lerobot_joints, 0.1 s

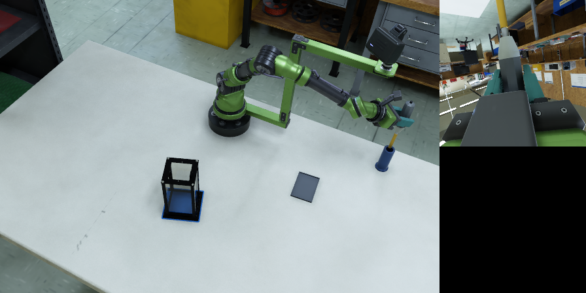R joints -53 37 43 87 47 33 77, -66 611 259, -60 68 -42, -75 -66 0, 37. Camera 1149 536 1326, -58 -29 -76, -46 89 1
{"j1.pos": -53.0, "j2.pos": 36.7, "j3.pos": 42.6, "j4.pos": 87.4, "j5.pos": 46.8, "j6.pos": 32.5, "j7.pos": 77.2, "grip.pos": 39}

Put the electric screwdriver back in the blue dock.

{"j1.pos": -51.2, "j2.pos": 39.3, "j3.pos": 44.8, "j4.pos": 88.6, "j5.pos": 49.0, "j6.pos": 30.2, "j7.pos": 73.0, "grip.pos": 28}
